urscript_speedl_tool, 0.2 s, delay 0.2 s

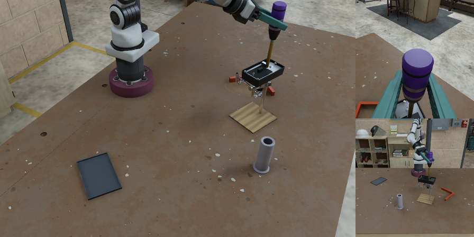R 287 416 892, 87 46 17, 19 2 -98, 37. Camera 767, 0 66 75, 100 -1 0

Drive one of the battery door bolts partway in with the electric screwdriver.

speedl(in_tool([-0.009, 0.005, 0.005, 0.00, 0.00, 0.00]), a=5)
rq_move(169)
